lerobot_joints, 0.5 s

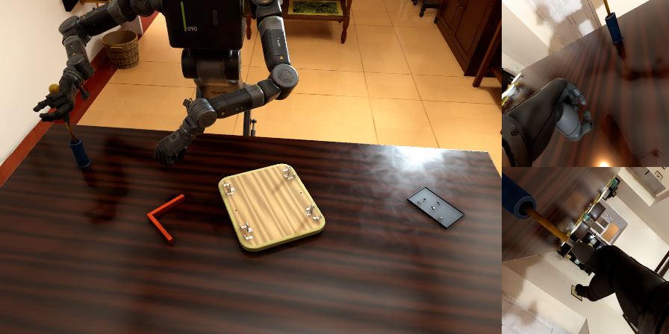R joints 1 68 -11 118 -9 -35 -16, 521 -439 253, 76 -65 -8, 64 76 -12, 31, tips 15 23 125, 24 69 125, 6 70 125, -10 39 74, -21 37 71. L joints 59 17 -70 77 67 -49 -8, 524 -56 75, 0 -12 -99, -50 86 -10, 5, tips 18 -33 106, 18 -62 108, 6 -44 74, -10 -41 66, -21 -39 60. Torso joints 308. Base. Camera 1446 309 943, -73 -7 -68, -9 100 -1
{"right_j1.pos": 1.4, "right_j2.pos": 68.1, "right_j3.pos": -10.8, "right_j4.pos": 118.2, "right_j5.pos": -8.7, "right_j6.pos": -35.0, "right_j7.pos": -16.1, "right_grip.pos": 33, "right_thumb_x.pos": 14.8, "right_thumb_y.pos": 22.8, "right_thumb_z.pos": 124.6, "right_index_x.pos": 23.6, "right_index_y.pos": 68.6, "right_index_z.pos": 125.4, "right_middle_x.pos": 6.4, "right_middle_y.pos": 69.7, "right_middle_z.pos": 125.4, "right_ring_x.pos": -9.9, "right_ring_y.pos": 39.3, "right_ring_z.pos": 74.3, "right_little_x.pos": -20.9, "right_little_y.pos": 36.9, "right_little_z.pos": 70.9, "left_j1.pos": 59.4, "left_j2.pos": 17.1, "left_j3.pos": -70.3, "left_j4.pos": 76.8, "left_j5.pos": 67.0, "left_j6.pos": -48.7, "left_j7.pos": -7.9, "left_grip.pos": 5, "left_thumb_x.pos": 17.8, "left_thumb_y.pos": -32.6, "left_thumb_z.pos": 106.1, "left_index_x.pos": 18.2, "left_index_y.pos": -61.7, "left_index_z.pos": 107.6, "left_middle_x.pos": 6.3, "left_middle_y.pos": -43.8, "left_middle_z.pos": 74.2, "left_ring_x.pos": -9.6, "left_ring_y.pos": -40.6, "left_ring_z.pos": 65.6, "left_little_x.pos": -20.9, "left_little_y.pos": -39.5, "left_little_z.pos": 59.9, "t1.pos": 307.6, "forward.pos": 0.0, "left.pos": 0.0, "turn_left.pos": 0.0}

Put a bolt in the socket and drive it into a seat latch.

{"right_j1.pos": 4.1, "right_j2.pos": 72.7, "right_j3.pos": -10.6, "right_j4.pos": 120.3, "right_j5.pos": -2.7, "right_j6.pos": -37.2, "right_j7.pos": -16.6, "right_grip.pos": 0, "right_thumb_x.pos": 16.8, "right_thumb_y.pos": 47.6, "right_thumb_z.pos": 118.1, "right_index_x.pos": 22.1, "right_index_y.pos": 55.9, "right_index_z.pos": 122.4, "right_middle_x.pos": 6.0, "right_middle_y.pos": 56.5, "right_middle_z.pos": 121.4, "right_ring_x.pos": -9.9, "right_ring_y.pos": 40.6, "right_ring_z.pos": 65.7, "right_little_x.pos": -21.2, "right_little_y.pos": 39.4, "right_little_z.pos": 59.3, "left_j1.pos": 59.4, "left_j2.pos": 17.1, "left_j3.pos": -70.3, "left_j4.pos": 76.8, "left_j5.pos": 67.0, "left_j6.pos": -48.7, "left_j7.pos": -7.9, "left_grip.pos": 5, "left_thumb_x.pos": 18.0, "left_thumb_y.pos": -33.2, "left_thumb_z.pos": 106.2, "left_index_x.pos": 18.3, "left_index_y.pos": -60.9, "left_index_z.pos": 107.5, "left_middle_x.pos": 6.2, "left_middle_y.pos": -43.9, "left_middle_z.pos": 74.3, "left_ring_x.pos": -9.6, "left_ring_y.pos": -40.6, "left_ring_z.pos": 65.4, "left_little_x.pos": -20.7, "left_little_y.pos": -39.5, "left_little_z.pos": 60.0, "t1.pos": 307.7, "forward.pos": 0.1, "left.pos": 0.0, "turn_left.pos": 0.0}
